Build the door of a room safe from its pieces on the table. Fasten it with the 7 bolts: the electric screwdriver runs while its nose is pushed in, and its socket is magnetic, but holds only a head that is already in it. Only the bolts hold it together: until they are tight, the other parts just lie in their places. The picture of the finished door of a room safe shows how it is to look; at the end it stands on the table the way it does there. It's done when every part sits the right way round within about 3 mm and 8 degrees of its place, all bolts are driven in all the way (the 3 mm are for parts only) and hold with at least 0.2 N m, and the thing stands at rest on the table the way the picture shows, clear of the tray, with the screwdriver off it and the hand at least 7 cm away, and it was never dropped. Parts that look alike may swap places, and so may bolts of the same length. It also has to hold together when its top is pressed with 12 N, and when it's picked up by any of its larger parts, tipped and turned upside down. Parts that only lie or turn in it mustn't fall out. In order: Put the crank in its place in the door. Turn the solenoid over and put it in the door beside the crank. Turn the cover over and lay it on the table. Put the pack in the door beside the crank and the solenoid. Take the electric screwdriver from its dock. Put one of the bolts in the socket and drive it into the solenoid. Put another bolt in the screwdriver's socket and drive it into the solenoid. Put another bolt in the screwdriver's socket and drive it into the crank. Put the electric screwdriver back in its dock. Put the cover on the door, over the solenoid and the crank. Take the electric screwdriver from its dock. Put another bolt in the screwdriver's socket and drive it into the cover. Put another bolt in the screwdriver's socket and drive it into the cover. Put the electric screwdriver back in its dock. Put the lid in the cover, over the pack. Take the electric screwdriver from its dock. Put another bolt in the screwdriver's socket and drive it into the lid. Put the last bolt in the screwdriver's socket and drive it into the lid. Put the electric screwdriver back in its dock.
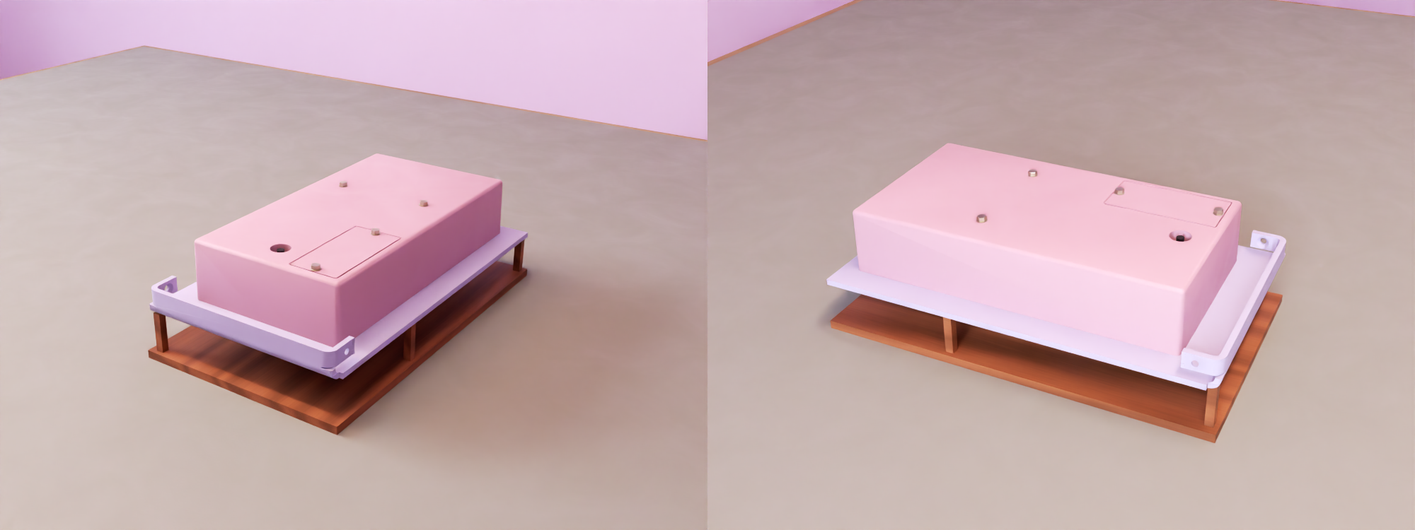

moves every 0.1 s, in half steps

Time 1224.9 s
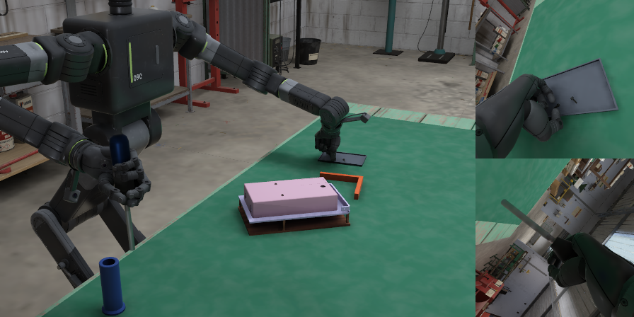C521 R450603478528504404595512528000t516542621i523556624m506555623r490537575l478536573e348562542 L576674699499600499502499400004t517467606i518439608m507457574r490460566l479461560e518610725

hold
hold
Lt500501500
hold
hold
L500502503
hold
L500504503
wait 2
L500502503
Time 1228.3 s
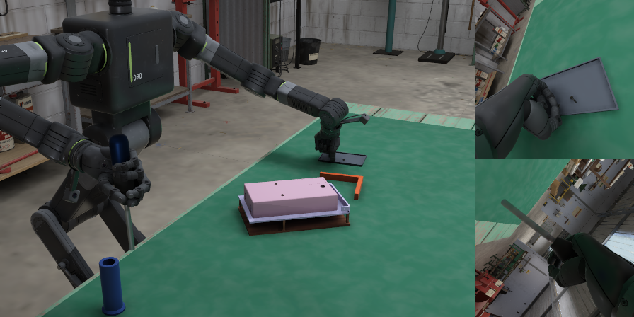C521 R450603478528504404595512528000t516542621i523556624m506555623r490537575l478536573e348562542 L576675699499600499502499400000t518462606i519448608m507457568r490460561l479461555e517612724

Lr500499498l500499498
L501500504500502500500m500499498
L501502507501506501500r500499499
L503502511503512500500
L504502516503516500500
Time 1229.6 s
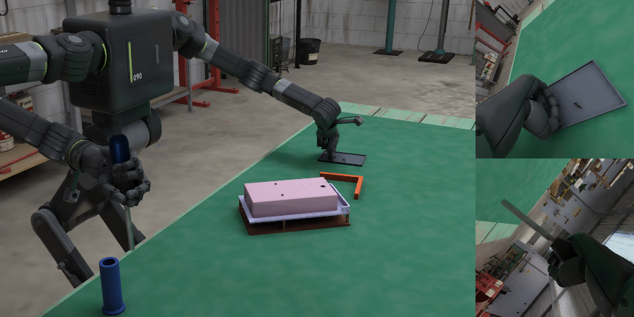C521 R450603478528504404595512528000t516542621i523556624m506555623r490537575l478536573e348562542 L578675706500600504476504403000t517462606i519449607m507456566r490458559l479460554e515610732

hold
hold
L500500503500500500500
Lt501496498
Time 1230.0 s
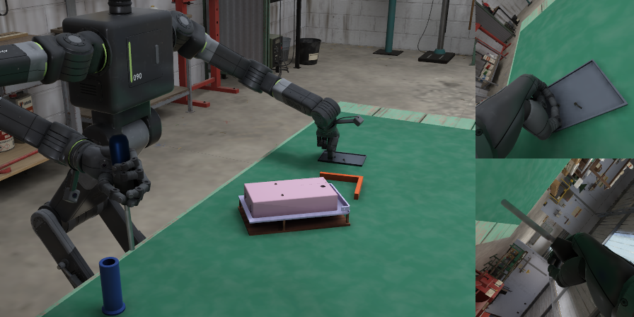C521 R450603478528504404595512528000t516542621i523556624m506555623r490537575l478536573e348562542 L578675706500600504476504403000t517462606i519449607m507456566r490458559l479460554e515610733

hold
Le444594456
Lt500498499i500501500
L493504507t499500500i500501500
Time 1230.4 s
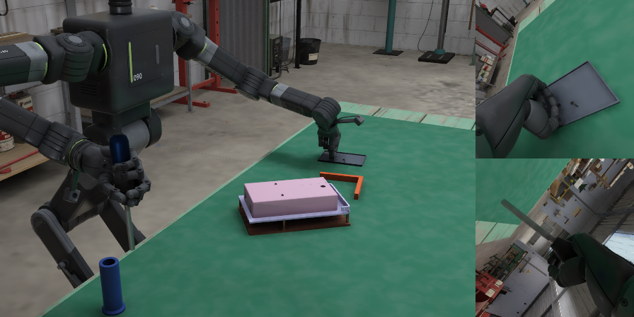C521 R450603478528504404595512528000t516542621i523556624m506555623r490537575l478536573e348562542 L578675704500600503474503403000t518461606i519448608m507456566r490458559l479460554e510619729

L491500514t500502500i500499500
Lt500502500i500498500
L499500501t500503500i500497499
Lt500505500i499493500m500500502r500500502l500500502
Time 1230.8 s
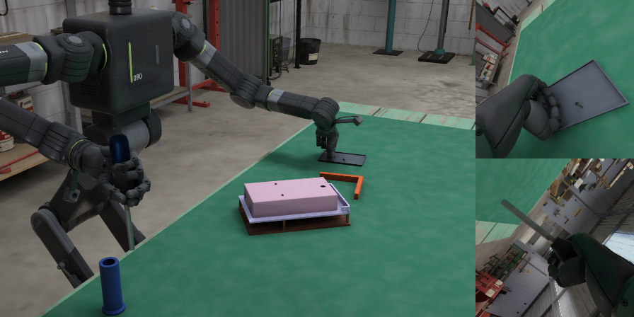C521 R450603478528504404595512528000t516542621i523556624m506555623r490537575l478536573e348562542 L577675706500600504476504403000t518464606i519447607m507456566r490458559l479460554e508622728

L500500500499500496500t500502500m500499503r500500503l500502503
L501498499496500487500m499499504r500499503
L500500500493500479500m499500502r500500502l501501503
L500500500491500470500m500500502r500500502
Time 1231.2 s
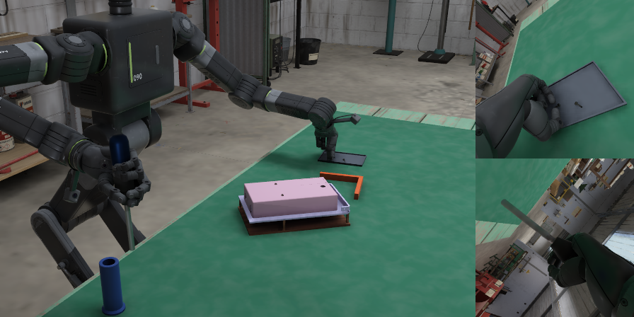C521 R450603478528504404595512528000t516542621i523556624m506555623r490537575l478536573e348562542 L577675705507600502476504403003t518466606i518441608m506455570r490458562l479462557e506623730

L499500501489500466500m500500502
L500498500489500466500m500500502r500500502l500500501
L499500499491500470500m500500502r500501501l500500501
L501502499493500479500
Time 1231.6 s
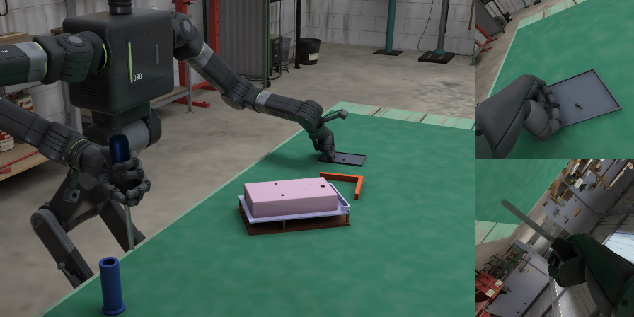C521 R450603478528504404595512528000t516542621i523556624m506555623r490537575l478536573e348562542 L578675705527596496477503403003t518466606i518441608m506455572r490458564l479461559e499626736

L500500500496500487500r500501501
Lm500501501
Lr500501501
Lm500501501
Lm500500501
L501500501
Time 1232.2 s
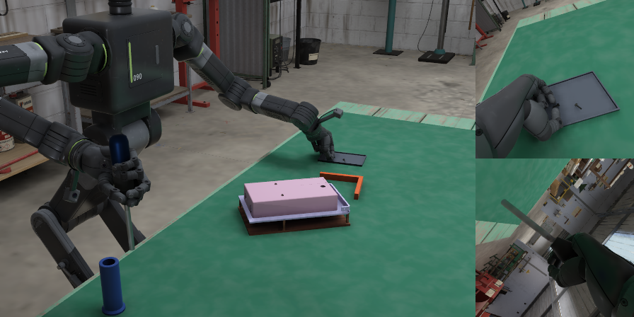C521 R450603478528504404595512528000t516542621i523556624m506555623r490537575l478536573e348562542 L578675705534594494477502403002t518466606i518441608m506456574r490460566l479461559e498626738

hold
L501502501
L501504501
L501504501
hold
L500504500
hold
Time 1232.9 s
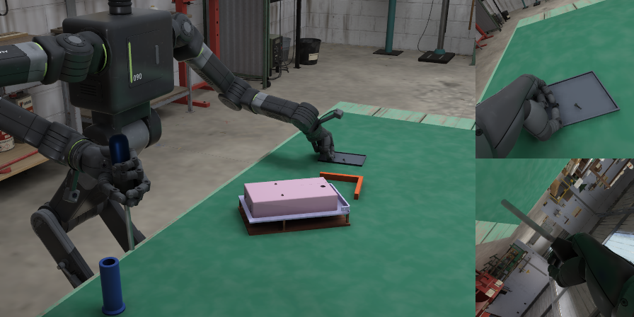C521 R450603478528504404595512528000t516542621i523556624m506555623r490537575l478536573e348562542 L578676705535594494477503403002t518465606i518441608m506456574r490460566l479461559e498626737

hold
Li500499500
hold
Lt500501501
Li500500501
Le479524481
Lt499496501i500504501
L500506503t500496500i501505500
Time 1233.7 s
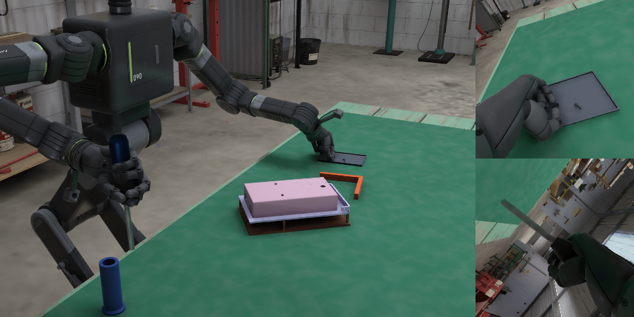C521 R450603478528504404595512528000t516542621i523556624m506555623r490537575l478536573e348562542 L578676705535594494477502403001t518465606i518441608m506456574r490460566l479461559e495629735

Li500505500
Lt500498500i501505500
Li500504500
hold
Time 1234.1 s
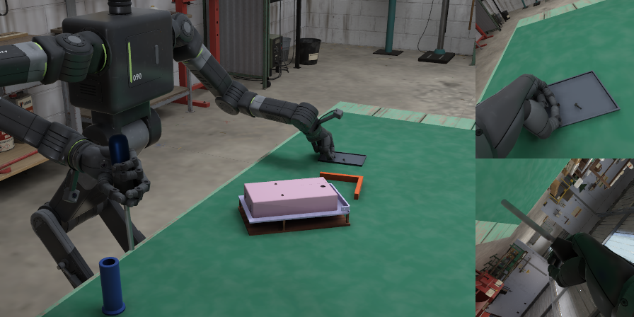C521 R450603478528504404595512528000t516542621i523556624m506555623r490537575l478536573e348562542 L578676705535594494477502403000t518461606i519447608m506456574r490460566l479461559e495629735

Lt500497500i500502500
Lt500500499i500501499
Lt500498498i501504498m500500498r500499498l500499498
Lt500498498m500500497r500500497l500500497
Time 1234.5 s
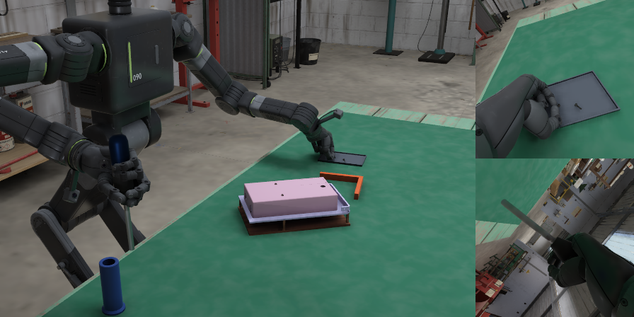C521 R450603478528504404595512528000t516542621i523556624m506555623r490537575l478536573e348562542 L578676705535594494477503403000t518461606i519448607m507456574r490460565l479461559e495629735

L500504500500500500500t500497499m500500497
Lm500500497r500500497l500500498
Lm500500497r500500497l501499498
L500506500m500500497l501499498
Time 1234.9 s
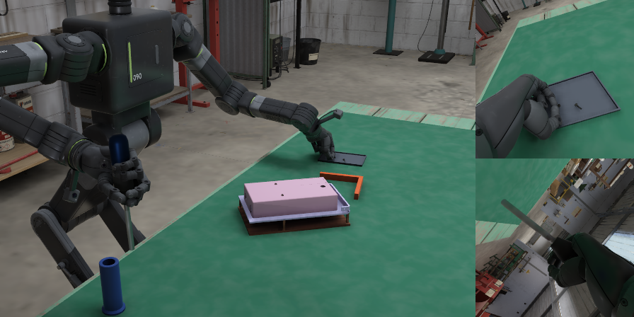C521 R450603478528504404595512528000t516542621i523556624m506555623r490537575l478536573e348562542 L578676705535594494477503403000t518461606i520448608m507456570r490460562l479461556e495629735

Lm500500497r500500497l500499498
Lm500500497
Lm500500497r499499498l500499498
Ll500499499
Ll500499499
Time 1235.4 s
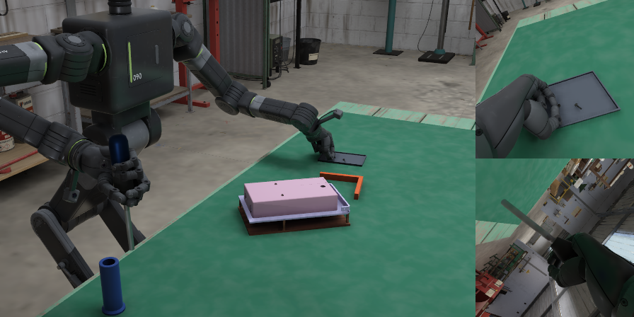C521 R450603478528504404595512528000t516542621i523556624m506555623r490537575l478536573e348562542 L578676705535593494477503403000t518461606i520448608m507456565r490459558l479459553e495630735

Lr500499499
hold
Lr500499499e448560431
Lt500496498
L496506504t501492495i501507495
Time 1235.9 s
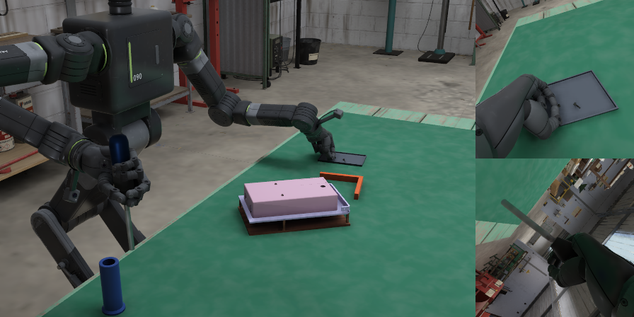C521 R450603478528504404595512528000t516542621i523556624m506555623r490537575l478536573e348562542 L578676704535594494477502403000t518461606i520449607m507456565r490458557l479459552e489637726

Lt501487492i502512492
L501500504t501486492m500499499r500499499
L500498503i503513492l500500499
L501492501m500499498
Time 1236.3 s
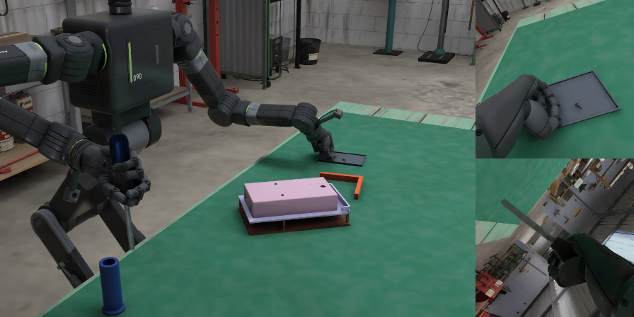C521 R450603478528504404595512528000t516542621i523556624m506555623r490537575l478536573e348562542 L578676705535594494477503403000t518461606i519449608m507455564r490457557l478459552e489637726

L501486501i503513491
R500498500 L503484500r500500499
L501486501
L501492501
